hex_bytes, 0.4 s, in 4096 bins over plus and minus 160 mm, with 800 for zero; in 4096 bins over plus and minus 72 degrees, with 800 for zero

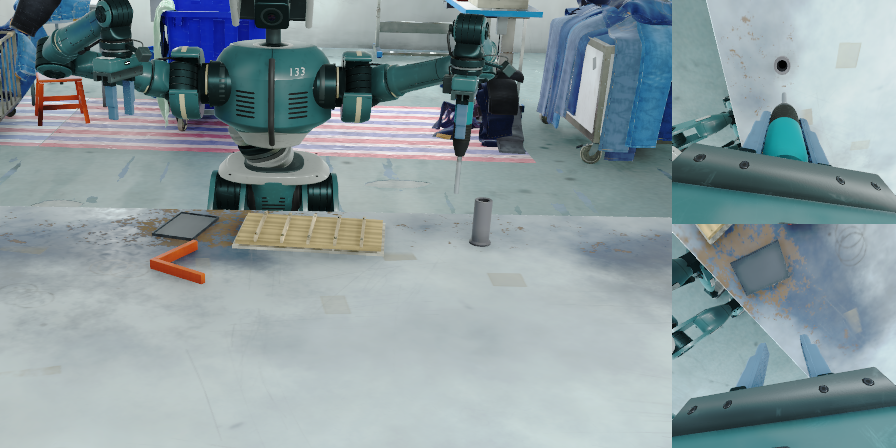R -449 448 1849, 2 100 0, -41 0 -91, 44. L 276 451 1784, -1 100 0, -22 0 -97, 38. Base. Camera 705, 1 35 94, 100 -3 0

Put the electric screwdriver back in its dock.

7D48098017FC7F880198FA7F7228087F7808782BF7800800800
